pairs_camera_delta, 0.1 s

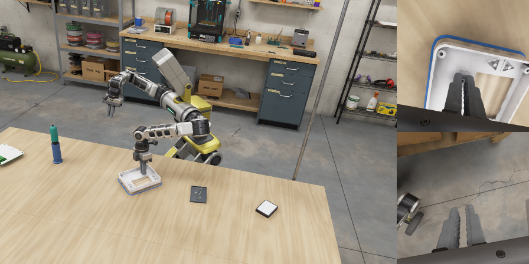R -544 -106 2020, -26 89 38, -95 -30 5, 11. L -275 199 1640, -1 91 40, 59 33 -73, 5. Base. Camera 1036, 9 -87 -49

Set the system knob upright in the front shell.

R: position x=+0 y=+0 z=+0 | L: position x=+0 y=+3 z=-1 rotation rx=+5.0 ry=-1.3 rz=+3.3 grip=-5 | base forward=+0 left=+0 turn_left=+0.0
